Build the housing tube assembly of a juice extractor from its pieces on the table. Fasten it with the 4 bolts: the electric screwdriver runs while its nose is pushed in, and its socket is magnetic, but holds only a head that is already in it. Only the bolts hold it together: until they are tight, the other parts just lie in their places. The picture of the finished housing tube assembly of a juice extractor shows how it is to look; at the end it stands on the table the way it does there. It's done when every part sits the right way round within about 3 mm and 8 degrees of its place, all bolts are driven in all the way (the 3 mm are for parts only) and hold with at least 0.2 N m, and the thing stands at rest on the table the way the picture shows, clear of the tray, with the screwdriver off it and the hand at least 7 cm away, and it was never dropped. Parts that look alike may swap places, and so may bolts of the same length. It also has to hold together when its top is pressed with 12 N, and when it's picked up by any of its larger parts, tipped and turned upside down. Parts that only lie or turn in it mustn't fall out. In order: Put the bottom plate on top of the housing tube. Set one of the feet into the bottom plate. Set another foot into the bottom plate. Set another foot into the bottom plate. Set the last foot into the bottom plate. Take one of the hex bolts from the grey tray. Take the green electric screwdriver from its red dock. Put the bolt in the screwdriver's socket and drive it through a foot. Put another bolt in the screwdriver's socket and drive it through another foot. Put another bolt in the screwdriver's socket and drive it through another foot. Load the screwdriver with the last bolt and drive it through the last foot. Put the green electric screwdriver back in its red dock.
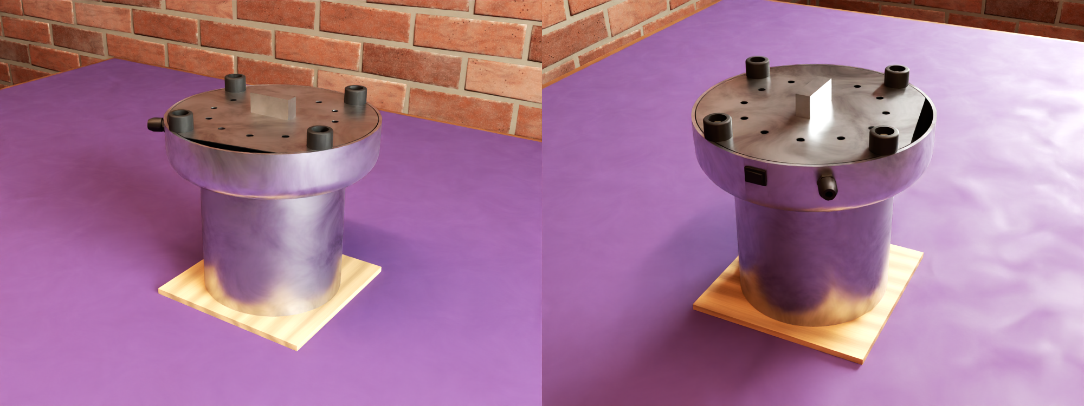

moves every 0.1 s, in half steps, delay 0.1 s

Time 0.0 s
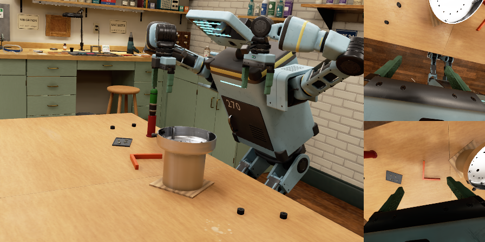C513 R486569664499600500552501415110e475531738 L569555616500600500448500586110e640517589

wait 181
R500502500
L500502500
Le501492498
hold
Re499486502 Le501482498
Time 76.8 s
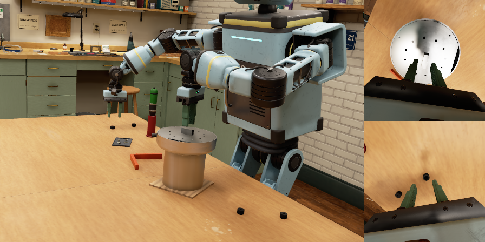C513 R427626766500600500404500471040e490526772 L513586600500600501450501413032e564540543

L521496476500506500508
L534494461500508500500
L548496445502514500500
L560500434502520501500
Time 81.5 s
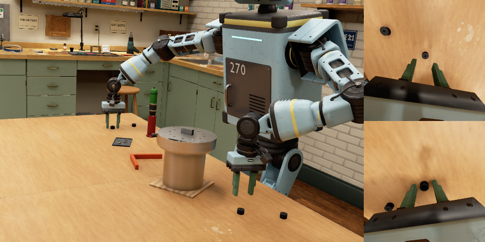C513 R426640766501600500404500471040e485535764 L557626552501600500404500472040e624542526

hold
hold
hold
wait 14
R500496500
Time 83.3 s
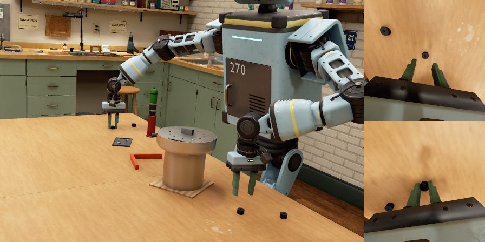C513 R426640766501600500404501471021e485535764 L557626552501600500404501472040e624542526

R500488500
R501478498
R509464485498496499500
R519454467495494495500
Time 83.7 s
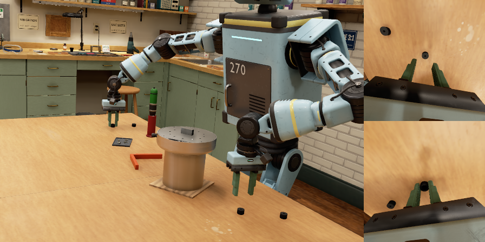C513 R426636765501600500404501471021e486533765 L557626552501600500404501472040e624542526

R530448445494490491500
R536448429491486490500
R540448420491484488500
R543450415491484488500
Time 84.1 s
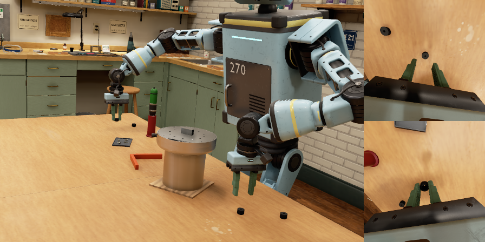C513 R432627755505600496407503464021e490526772 L558626552501600500404500472040e624542526

R545452413491482488500
R547454414491480488500
R548458416493478487500
R546458417493478489500
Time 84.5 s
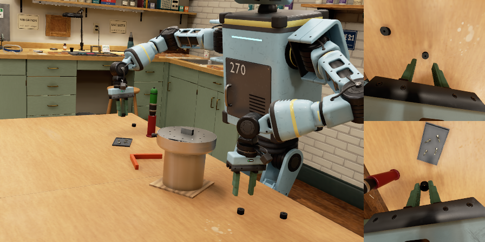C513 R443615735516598491414509449021e493523775 L557626552501600500404501472040e624542526

R547458414493476489500e487488489
R547458414494476491500
R545460415496474493500
R546464417496472493500
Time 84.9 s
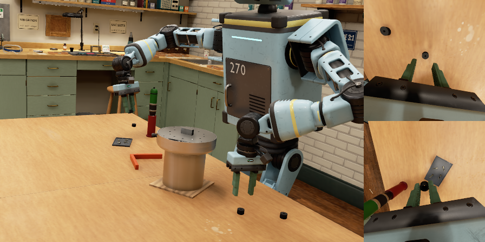C513 R453606717524597491425512435021e491521773 L557626552501600500404501472040e624542526

R544464417497472495500
R543462415497474497500
R545462415500472498500
R547464414500472500500e461484450
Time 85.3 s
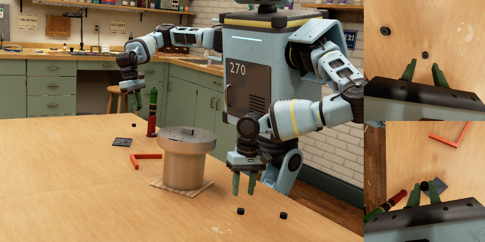C513 R463598699528596494441513420021e485520767 L557626552501600500404501472040e624542526

R545468415499472502500
R543470415499472502500
R543470415499474504500
R543470413499474506500
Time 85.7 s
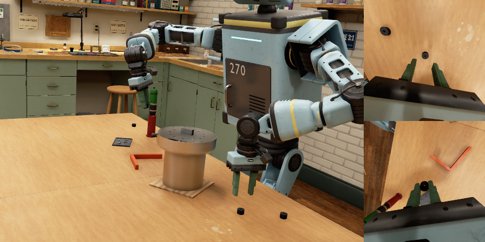C513 R473590680527596500459512409021e477517755 L557625552501600500404500472040e624542526

R543470413498474509500e468478419
R543470413498476511500
R543470413498478511500
R543474413497478511500
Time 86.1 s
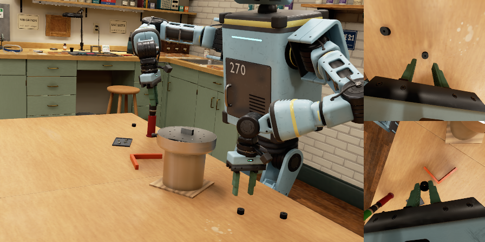C513 R482584662519598504476509403021e470513737 L557626552501600500404500472040e624541526

R540474412495478512500
R540478412497480513500e492478401
R542480410497482513500
R544486409495484512500
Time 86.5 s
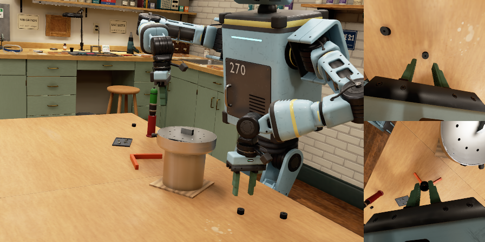C513 R491579643509599504491505401021e467509716 L557626552501600500404501472040e624542526

R542492411494486510500
R536502421494488510500e516492414
R528514440496490507500
R519524460495494505500
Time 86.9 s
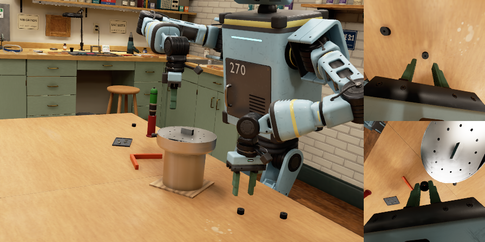C513 R499578626502600502500502400021e469507695 L557626552501600500404501472040e624542526

R510528481
R503524495499498502500
R500520500
R500516500500500500500
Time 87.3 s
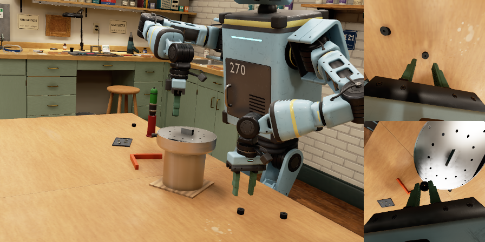C513 R502583621499600500503500400021e470510689 L557626552501600500404501472040e624542526

R500510500
hold
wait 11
R500500498
R499504496
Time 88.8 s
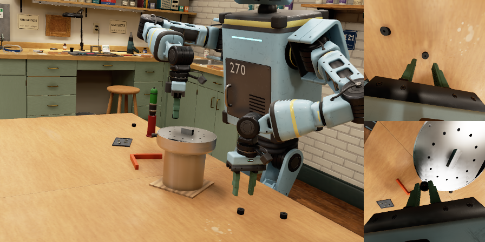C513 R502585621500600500503500400021e470511688 L557626552501600500404501472040e624542526

R498508492
R501510494
R501510496
R500510498
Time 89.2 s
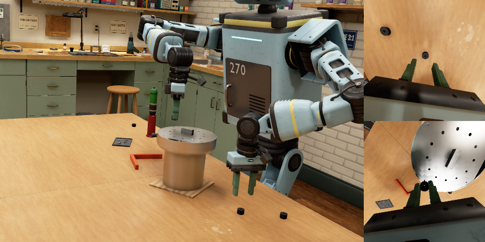C513 R502586620500600500503500400021e471512687 L557626552501600500404501472040e624542526

R500510500
R500512500
R500512500
R500512500
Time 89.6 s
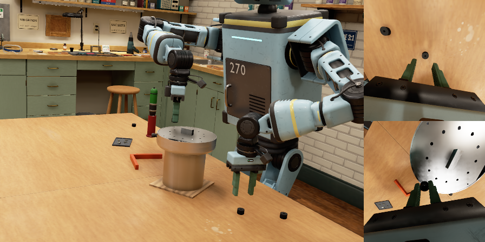C513 R502589619500600500503500400021e471513687 L557626552501600500404500472040e624542526

R500512500
R500512502
R500508500
R500506500
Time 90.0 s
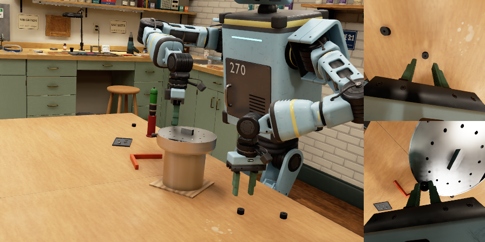C513 R502591620500600500503500400021e471515687 L557626552501600500404501472040e624542526

R500506500
R500506500
R500506500
R500506500
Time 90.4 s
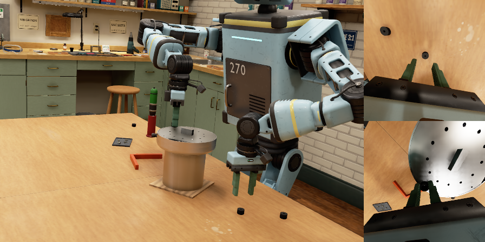C513 R502593620500600500503500400021e471516686 L557626552501600500404501472040e624542526

R500506500
R500500500
hold
hold
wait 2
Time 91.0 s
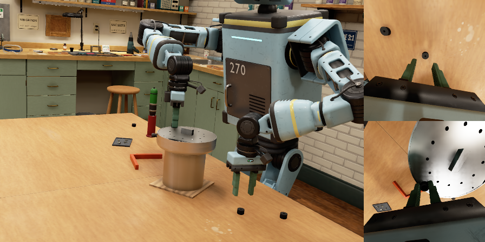C513 R502593620500600500503500400021e471516686 L557626552501600500404500472040e624542526

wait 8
R500500500500500500514
R500500500500500500513
hold
hold
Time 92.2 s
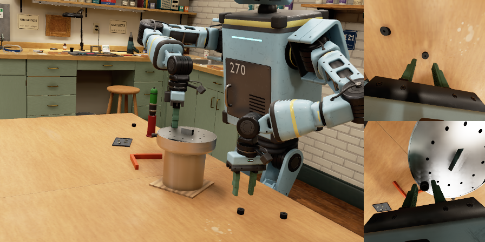C513 R502593620500600500503500400034e471516686 L557626552501600500404500472040e624542526

R500498500
R500492500
R500484500
R500474500
R500472500
